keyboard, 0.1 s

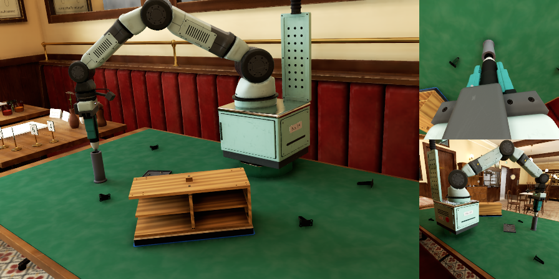R -446 390 1430, 1 100 0, -5 0 100, 33. Camera 573, -2 30 95, 100 8 0

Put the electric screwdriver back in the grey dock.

> f1 x33
